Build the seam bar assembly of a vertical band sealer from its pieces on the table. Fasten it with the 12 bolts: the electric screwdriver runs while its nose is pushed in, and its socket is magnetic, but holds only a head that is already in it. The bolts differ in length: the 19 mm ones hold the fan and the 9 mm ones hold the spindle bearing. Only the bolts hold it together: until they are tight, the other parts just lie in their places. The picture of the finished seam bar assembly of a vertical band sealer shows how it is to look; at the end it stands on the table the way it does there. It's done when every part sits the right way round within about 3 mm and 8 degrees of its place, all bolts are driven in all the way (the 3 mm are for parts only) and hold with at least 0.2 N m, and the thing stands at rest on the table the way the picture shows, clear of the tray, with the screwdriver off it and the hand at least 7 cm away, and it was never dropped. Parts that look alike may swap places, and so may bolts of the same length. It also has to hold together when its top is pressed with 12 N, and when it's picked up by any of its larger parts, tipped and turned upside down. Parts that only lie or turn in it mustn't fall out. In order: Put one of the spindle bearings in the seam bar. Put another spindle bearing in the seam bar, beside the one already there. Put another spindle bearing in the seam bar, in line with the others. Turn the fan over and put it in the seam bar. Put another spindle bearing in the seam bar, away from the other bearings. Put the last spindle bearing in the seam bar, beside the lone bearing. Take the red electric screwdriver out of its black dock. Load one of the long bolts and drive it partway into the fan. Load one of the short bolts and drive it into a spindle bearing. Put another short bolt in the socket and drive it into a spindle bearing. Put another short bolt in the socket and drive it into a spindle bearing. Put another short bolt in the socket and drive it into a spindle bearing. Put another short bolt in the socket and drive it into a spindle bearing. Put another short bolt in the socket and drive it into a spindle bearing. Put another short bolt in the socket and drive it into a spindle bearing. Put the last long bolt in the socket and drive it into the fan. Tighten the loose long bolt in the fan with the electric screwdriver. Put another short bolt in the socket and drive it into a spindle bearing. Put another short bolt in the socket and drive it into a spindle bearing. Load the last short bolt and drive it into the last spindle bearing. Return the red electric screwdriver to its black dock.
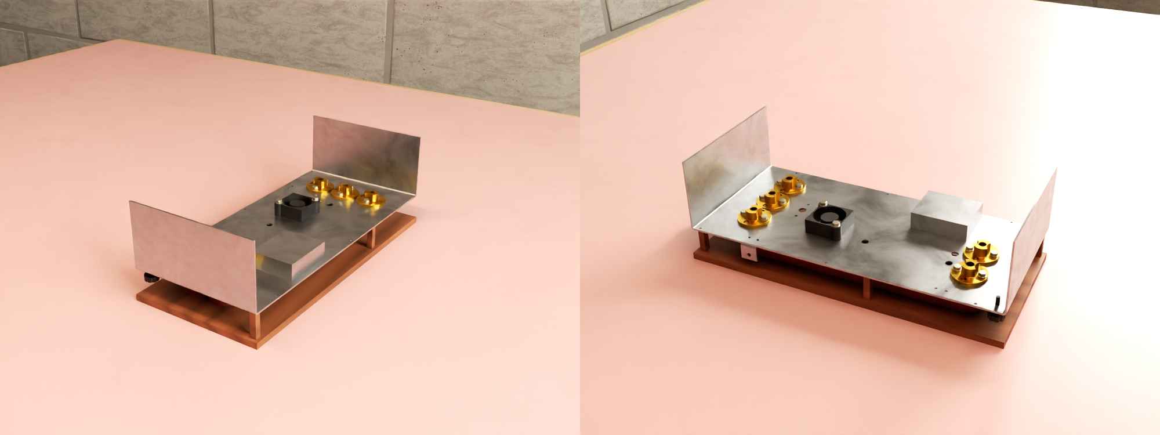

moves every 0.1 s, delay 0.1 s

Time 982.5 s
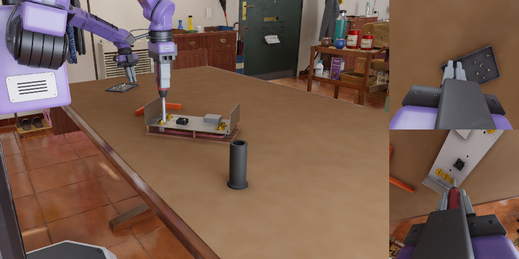C521 R475565507499600500545500411028e435456457 L423596663522593470420500440008e365513617

hold
hold
hold
R500503500
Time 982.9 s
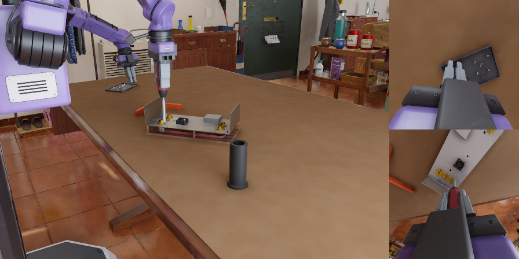C521 R475565507499600500545500411028e435456458 L423596663522593470420500440008e365513617

R500501500
R500498500
R499496500
R500494500
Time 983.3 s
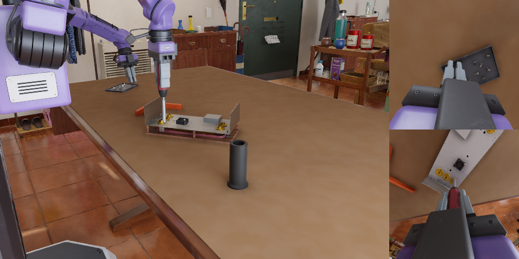C521 R475564507499600500545500411028e434456457 L423597663522593470420500440008e365513617

R500492500
R500488501
R499487501
R499491500
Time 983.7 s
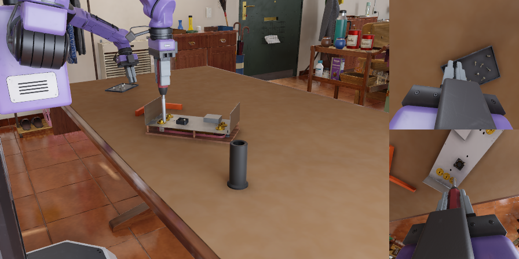C521 R475562507499600500545501411028e433455455 L423597664522593470420500440008e365513617

hold
hold
hold
hold
